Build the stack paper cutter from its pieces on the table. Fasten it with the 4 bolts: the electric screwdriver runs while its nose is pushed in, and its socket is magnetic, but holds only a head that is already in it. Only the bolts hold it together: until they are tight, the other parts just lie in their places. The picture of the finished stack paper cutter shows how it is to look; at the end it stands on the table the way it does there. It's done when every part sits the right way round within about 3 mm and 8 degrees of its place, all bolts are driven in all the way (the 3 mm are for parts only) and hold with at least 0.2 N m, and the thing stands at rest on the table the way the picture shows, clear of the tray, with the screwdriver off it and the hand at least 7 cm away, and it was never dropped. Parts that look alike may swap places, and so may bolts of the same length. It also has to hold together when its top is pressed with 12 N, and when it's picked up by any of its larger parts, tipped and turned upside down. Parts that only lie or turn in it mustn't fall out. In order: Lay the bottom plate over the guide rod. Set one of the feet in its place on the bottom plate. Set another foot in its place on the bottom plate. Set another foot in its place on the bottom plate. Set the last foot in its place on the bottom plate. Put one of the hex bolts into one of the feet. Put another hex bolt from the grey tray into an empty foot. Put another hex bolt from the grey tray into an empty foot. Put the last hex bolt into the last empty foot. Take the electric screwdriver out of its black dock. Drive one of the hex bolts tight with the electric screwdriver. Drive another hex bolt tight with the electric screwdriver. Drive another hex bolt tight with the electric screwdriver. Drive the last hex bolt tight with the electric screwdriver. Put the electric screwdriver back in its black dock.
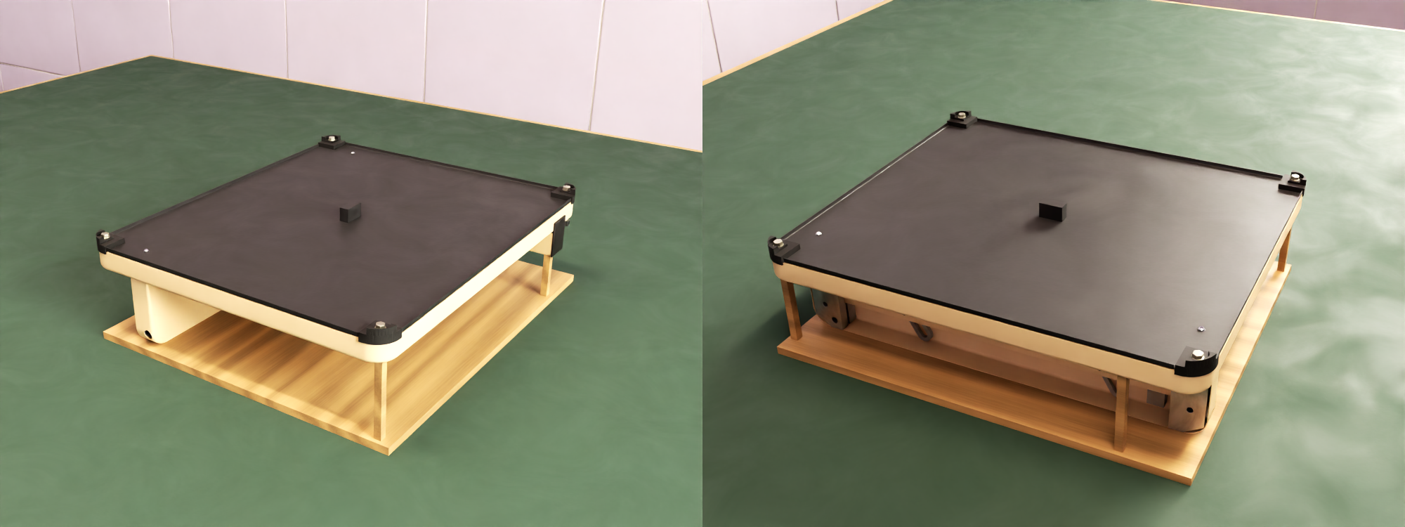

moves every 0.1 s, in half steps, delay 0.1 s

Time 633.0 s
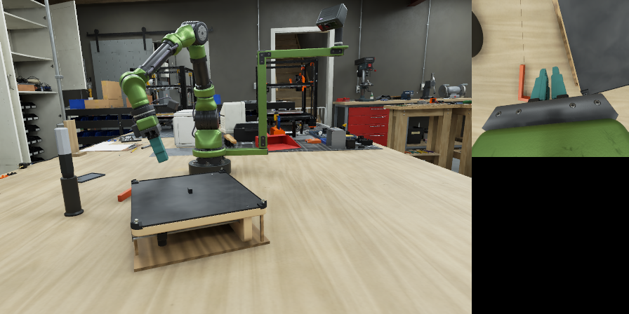C511 R442545463528596502512499401011e467447513

R407502550501564514500
R408498556503566514500
R409498558505566513500
R411500558507566513500
R412500561509564512500
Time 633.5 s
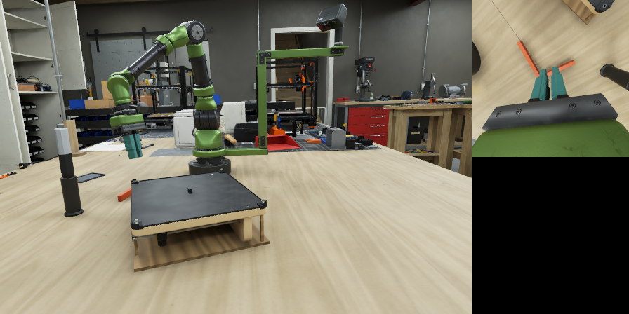C511 R418545477514599492453499412011e464446519

R412500565509564512500
R415500569510566510500
R417500568512566508500
R420500570512566508500
R420504572513566505500
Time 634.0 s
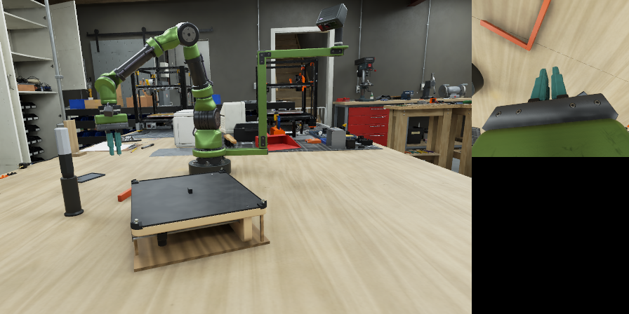C511 R395545495502600497411500454011e460447516

R420512570513566503500
R418520564515566503500
R419526560515564501500
R419534558514564499500
R418538552514566499500
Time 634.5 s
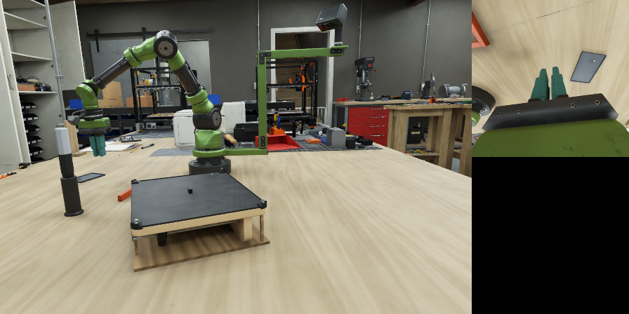C511 R371550514503599510402501520011e440461499

R414542546514566497500
R413544543511564495500
R417544542509564494500
R434546534507554494500
R456548522505538495500
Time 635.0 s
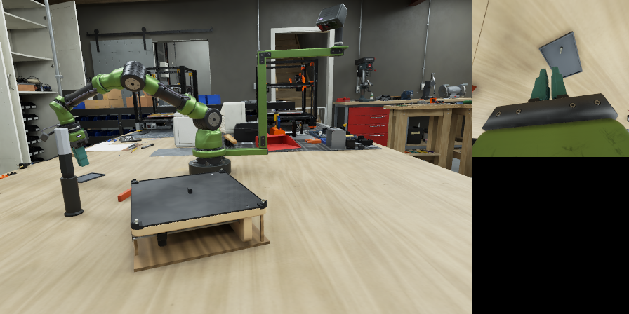C511 R350562525516597515429501571011e414486499

R476542510503520497500
R490530502
R498518498
R500508498498500502500
R500502500
